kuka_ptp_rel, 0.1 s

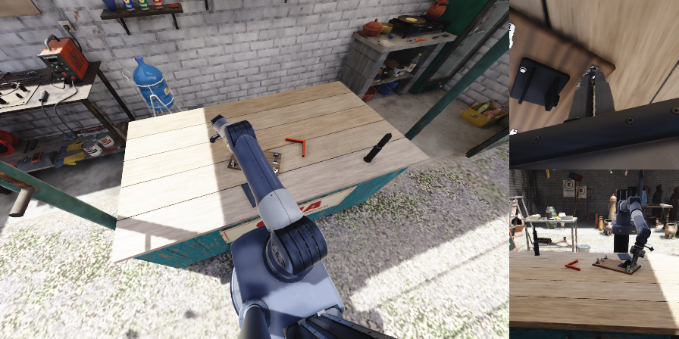R joints -8 87 27 -19 63 85, 736 30 815, 10 -27 -96, 93 36 0, 6. Torso joints 590. Base. Camera 11 132 1604, 54 -18 -82, -31 -95 0

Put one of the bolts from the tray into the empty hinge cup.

PTP_REL {A1 -0.08, A2 0.49, A3 -0.51, A4 0.00, A5 0.04, A6 0.07}
GRIP(0.1)
